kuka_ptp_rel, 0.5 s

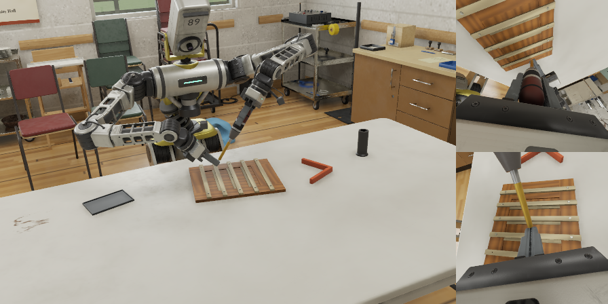R joints 63 47 -71 111 -82 56 -36, 404 -35 90, 0 71 -70, 100 1 0, 1. L joints 121 46 -113 111 -48 54 98, 405 68 217, 0 -58 -82, 73 -56 39, 36. Torso joints 316. Base. Camera 1744 -518 734, -85 34 -39, 39 92 -5

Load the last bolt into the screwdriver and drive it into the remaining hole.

R: PTP_REL {A1 -0.04, A2 -0.01, A3 -0.01, A4 -0.04, A5 0.00, A6 -0.02, A7 -0.06}
R: GRIP(0.4)
L: PTP_REL {A1 4.63, A2 -1.44, A3 -5.84, A4 0.39, A5 4.02, A6 -2.99, A7 24.66}
L: GRIP(0.0)
